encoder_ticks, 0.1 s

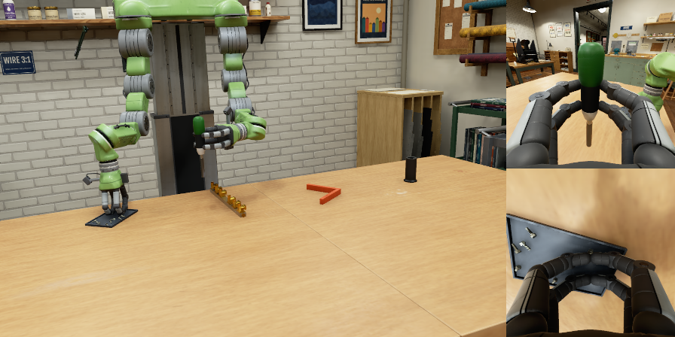R joints 24 6 22 69 43 -119 -143, 485 -363 761, 3 4 -100, -94 35 -1, 0, tips 18 -6 130, 18 8 130, -18 6 132, -18 -7 132. L joints -10 -6 42 55 106 -61 17, 608 -96 996, 47 -88 0, -88 -47 0, 22, tips 19 18 145, 18 -20 145, -18 -20 145, -18 18 145. Torso joints 726. Base. Camera 1921 -415 1242, -91 34 -25, 36 93 -5
2321,2113,2297,2834,2539,698,418,0,18,-6,130,18,8,130,-18,6,132,-18,-7,132,1935,1979,2525,2669,3256,1356,2238,22,19,18,145,18,-20,145,-18,-20,145,-18,18,145,726,0,0,2048

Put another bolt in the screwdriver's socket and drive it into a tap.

2322,2111,2295,2833,2542,701,416,0,18,-6,129,18,5,128,-18,2,128,-18,-2,128,1934,1980,2525,2669,3255,1356,2239,7,18,-13,127,17,23,119,-19,23,119,-19,-26,115,726,0,0,2048
